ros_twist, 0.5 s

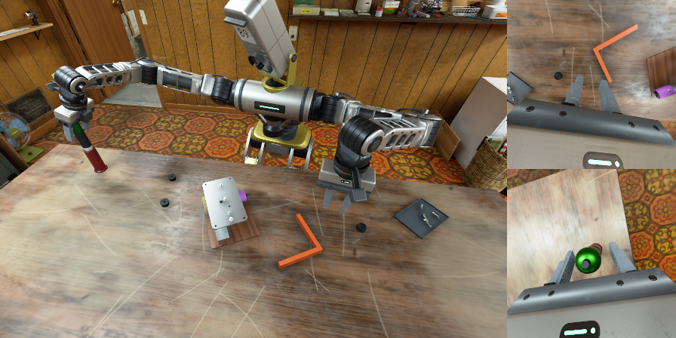R 434 -597 176, 7 -42 -90, -99 -17 0, 64. L 460 279 171, 0 0 -100, -1 -100 0, 30. Base. Camera 871 215 635, -69 -25 -68, -34 94 -1

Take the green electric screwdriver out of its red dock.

right_twist: {linear: {x: 0.000, y: 0.000, z: 0.000}, angular: {x: 0.00, y: 0.00, z: 0.01}}
right_gripper: {position: 0.012}
left_twist: {linear: {x: 0.000, y: 0.000, z: 0.000}, angular: {x: 0.00, y: 0.00, z: 0.00}}
left_gripper: {position: 0.031}
cmd_vel: {linear: {x: 0.000, y: 0.000}, angular: {z: 0.000}}
